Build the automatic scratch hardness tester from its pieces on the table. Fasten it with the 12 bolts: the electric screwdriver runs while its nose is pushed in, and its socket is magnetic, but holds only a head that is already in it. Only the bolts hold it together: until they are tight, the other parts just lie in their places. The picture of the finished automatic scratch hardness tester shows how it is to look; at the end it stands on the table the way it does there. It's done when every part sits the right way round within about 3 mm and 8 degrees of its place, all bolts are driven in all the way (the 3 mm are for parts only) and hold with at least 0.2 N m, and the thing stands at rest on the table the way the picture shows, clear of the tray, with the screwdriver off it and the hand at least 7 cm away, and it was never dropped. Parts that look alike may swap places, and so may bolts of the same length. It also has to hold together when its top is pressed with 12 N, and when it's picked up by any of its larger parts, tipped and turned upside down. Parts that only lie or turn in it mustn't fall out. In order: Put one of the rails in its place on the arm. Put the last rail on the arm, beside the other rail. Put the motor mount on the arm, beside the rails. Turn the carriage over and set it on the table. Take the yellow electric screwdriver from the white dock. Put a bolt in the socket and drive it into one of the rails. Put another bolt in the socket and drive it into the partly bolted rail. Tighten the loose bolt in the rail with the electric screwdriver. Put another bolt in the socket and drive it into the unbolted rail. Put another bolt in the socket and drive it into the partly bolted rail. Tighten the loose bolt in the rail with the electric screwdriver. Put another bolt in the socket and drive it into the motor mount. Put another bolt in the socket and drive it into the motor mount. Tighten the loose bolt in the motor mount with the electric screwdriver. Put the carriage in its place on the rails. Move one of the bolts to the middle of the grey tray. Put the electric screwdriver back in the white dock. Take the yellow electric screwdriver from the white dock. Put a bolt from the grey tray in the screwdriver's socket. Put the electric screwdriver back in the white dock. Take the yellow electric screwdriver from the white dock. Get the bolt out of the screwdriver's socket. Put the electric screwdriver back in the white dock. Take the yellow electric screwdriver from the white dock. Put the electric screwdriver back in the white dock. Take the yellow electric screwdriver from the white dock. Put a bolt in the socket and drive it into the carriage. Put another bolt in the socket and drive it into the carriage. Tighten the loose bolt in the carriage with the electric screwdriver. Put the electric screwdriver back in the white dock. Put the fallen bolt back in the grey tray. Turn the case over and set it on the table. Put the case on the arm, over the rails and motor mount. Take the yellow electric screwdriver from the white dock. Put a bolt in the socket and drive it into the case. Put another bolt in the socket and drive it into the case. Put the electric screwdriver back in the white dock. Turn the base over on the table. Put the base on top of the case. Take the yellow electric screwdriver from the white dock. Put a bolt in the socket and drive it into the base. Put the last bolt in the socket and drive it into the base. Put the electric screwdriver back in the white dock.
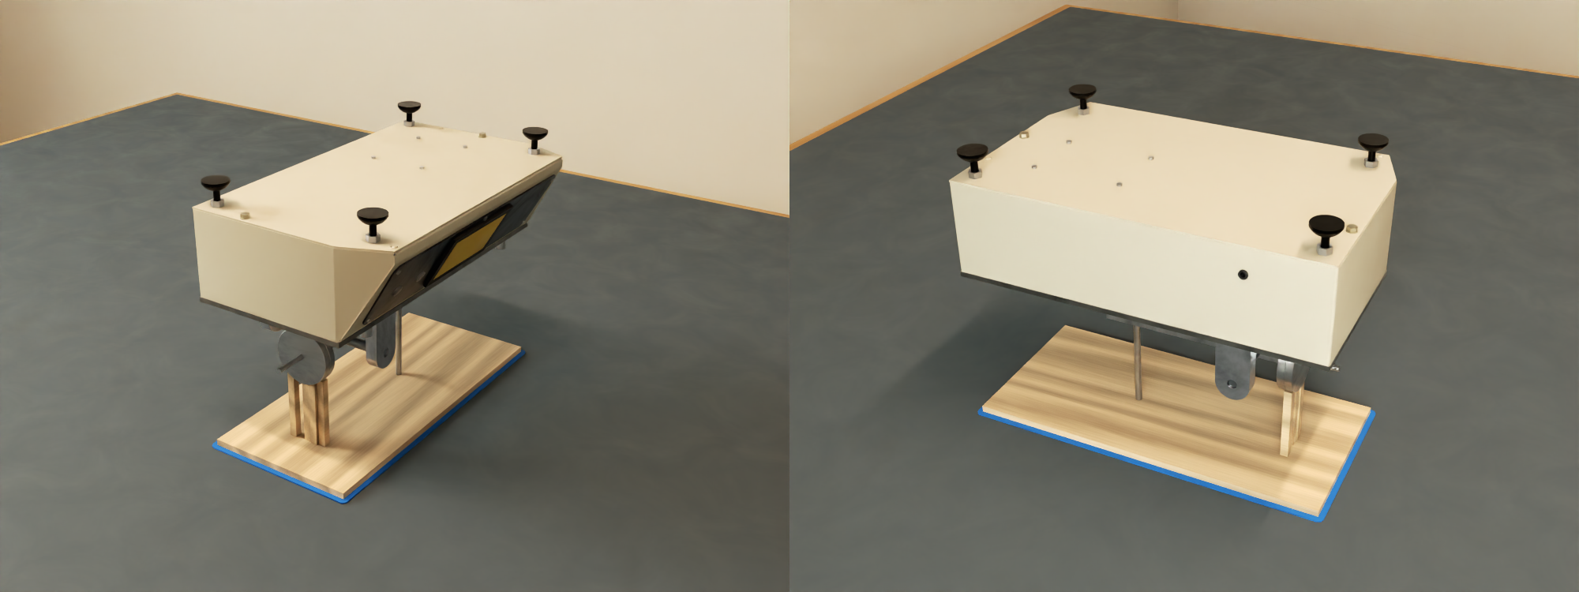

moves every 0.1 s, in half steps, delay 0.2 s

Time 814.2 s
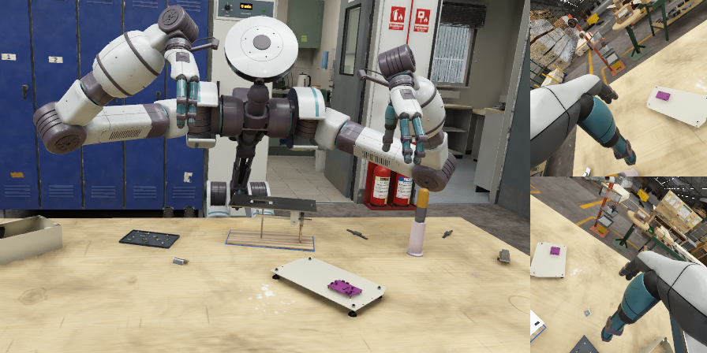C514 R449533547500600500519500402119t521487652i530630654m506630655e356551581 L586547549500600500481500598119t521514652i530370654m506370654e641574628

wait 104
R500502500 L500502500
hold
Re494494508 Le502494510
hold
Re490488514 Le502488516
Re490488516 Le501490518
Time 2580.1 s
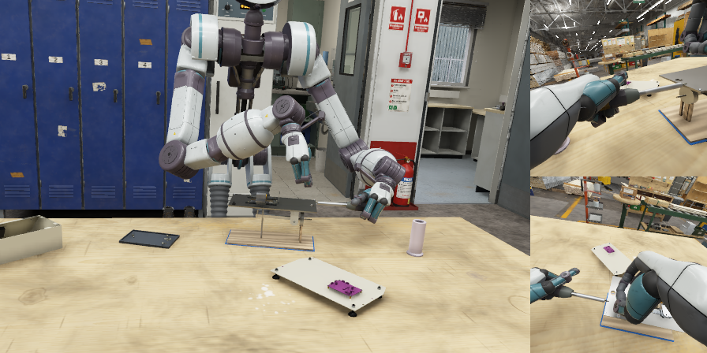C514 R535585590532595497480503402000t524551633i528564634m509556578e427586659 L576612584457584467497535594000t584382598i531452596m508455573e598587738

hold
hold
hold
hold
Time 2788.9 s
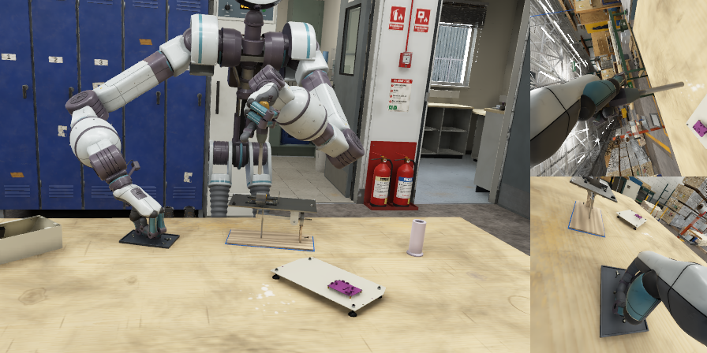C514 R421627574507599511585500447000t525549633i528564635m509554583e341549675 L507536547559540430574509567000t584382598i531455589m508453577e572568666

L397486484500510502500e438482463
L398480482500510502500
L402478481500510500500
L405480484500510502500
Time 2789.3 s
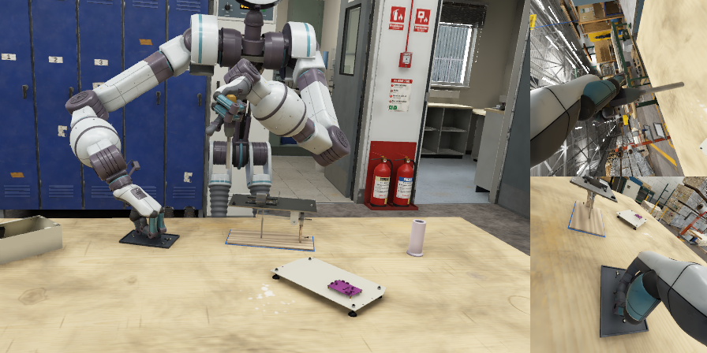C514 R421627574507599510585500447000t525549633i528565636m509554583e341549675 L485532543554540426578509562000t584382598i531455589m508453577e557565657

L421482489500510502500i500500495
L444486493
L471492494502504502500
L488498498
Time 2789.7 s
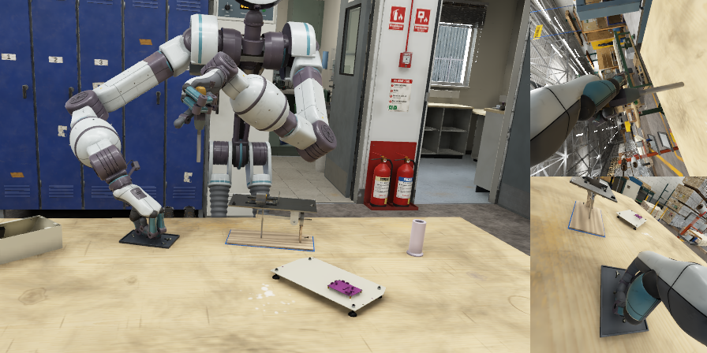C514 R420627574507599510585500447000t525549633i528565636m509554583e341549675 L466528539550540423581510558000t584382598i531455589m508453577e544560651

hold
L502500500500502500500
L502500500
hold
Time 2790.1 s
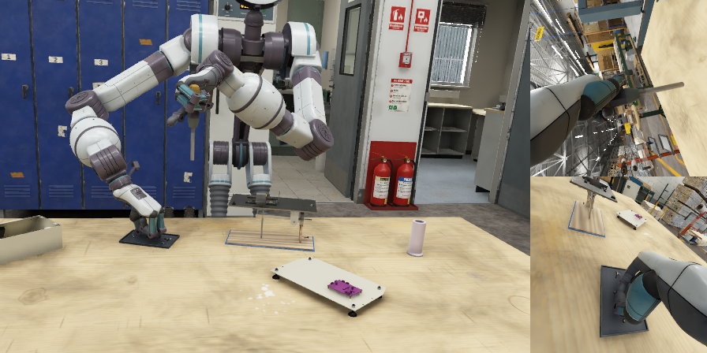C514 R420627574507599510585500447000t525549633i528564636m509554583e341549675 L463528539549540423582510557000t584382598i531455589m508453577e541559650

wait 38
R500500500
R500492500 L498498500
R502482498500504500500
R507464495500514498500
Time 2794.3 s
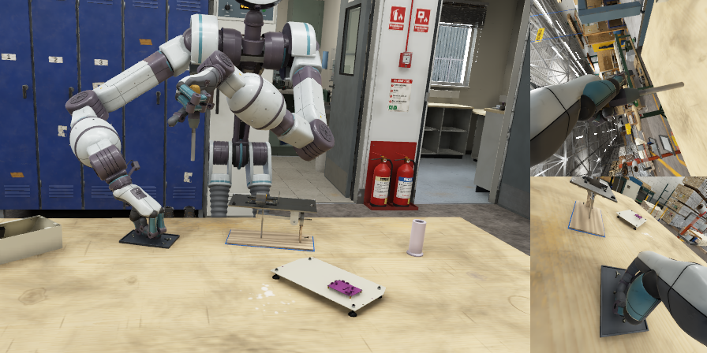C514 R420627574507599511585500447000t525549633i528565636m509554583e341549675 L464528539549540422582510556000t584382598i531455589m508453577e542559650

R512452490505524497500
R520442481514530491500
R527438475526534483500 L500498500
R533436468536530474500
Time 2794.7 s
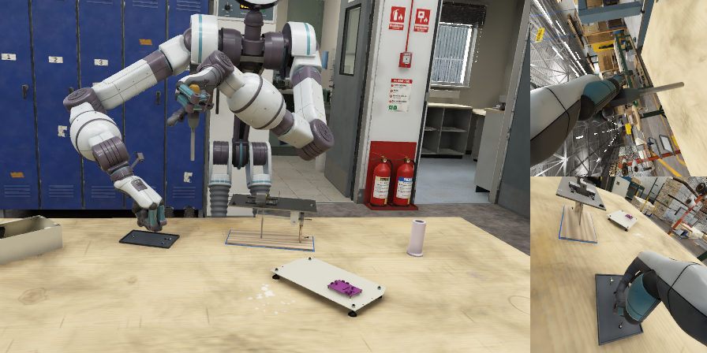C514 R422619572510599512577500437000t525549633i528564636m509554583e339547676 L463528539549540422582510556000t584382598i531455589m508453577e541559650

R537438466539526467500
R537438466540524461500
R536438470541524459500
R536438472539524459500
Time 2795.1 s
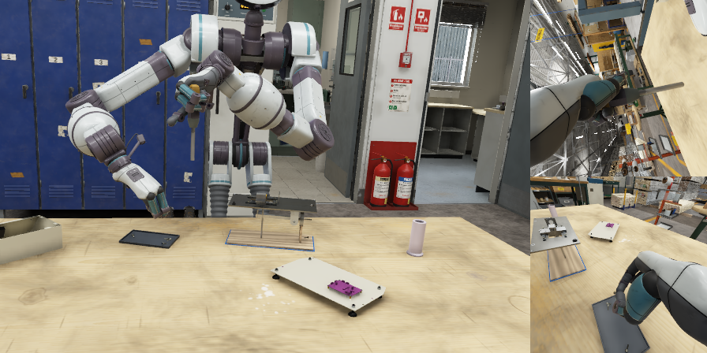C514 R431605567534589532562505422000t525549633i528564636m509554583e343548670 L463528538549540422582510556000t584382598i531455589m508453577e541559650

R538440471537522456500
R538442471535522454500
R538446471532524451500e531530498
R538446475530524451500
